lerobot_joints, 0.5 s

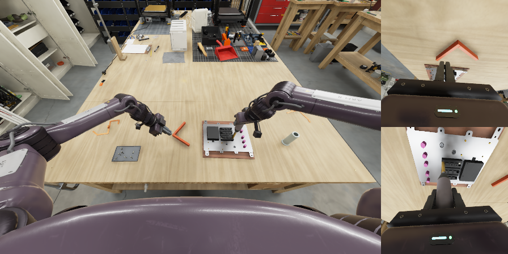R joints 98 60 -114 109 -55 -16 127, 528 -260 179, 37 5 -93, -13 99 0, 36. L joints 62 45 -79 83 -59 10 33, 514 119 105, 0 -56 -83, 100 0 0, 3. Torso joints 777. Base. Head 0 55. Camera 129 -1 717, 57 0 -82, 0 -100 0
{"right_j1.pos": 98.2, "right_j2.pos": 59.8, "right_j3.pos": -114.4, "right_j4.pos": 108.5, "right_j5.pos": -55.2, "right_j6.pos": -15.5, "right_j7.pos": 127.4, "right_grip.pos": 33, "left_j1.pos": 61.9, "left_j2.pos": 44.7, "left_j3.pos": -79.5, "left_j4.pos": 82.5, "left_j5.pos": -58.8, "left_j6.pos": 10.3, "left_j7.pos": 32.7, "left_grip.pos": 2, "t1.pos": 777.0, "forward.pos": 0.0, "left.pos": 0.0, "turn_left.pos": 0.0, "pan.pos": -0.1, "tilt.pos": 55.0}

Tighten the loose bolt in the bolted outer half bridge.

{"right_j1.pos": 95.3, "right_j2.pos": 60.1, "right_j3.pos": -111.7, "right_j4.pos": 108.1, "right_j5.pos": -55.5, "right_j6.pos": -16.7, "right_j7.pos": 126.5, "right_grip.pos": 0, "left_j1.pos": 61.5, "left_j2.pos": 44.4, "left_j3.pos": -79.5, "left_j4.pos": 81.9, "left_j5.pos": -58.5, "left_j6.pos": 10.2, "left_j7.pos": 32.2, "left_grip.pos": 0, "t1.pos": 780.3, "forward.pos": 0.0, "left.pos": 0.1, "turn_left.pos": 0.0, "pan.pos": -0.1, "tilt.pos": 54.9}
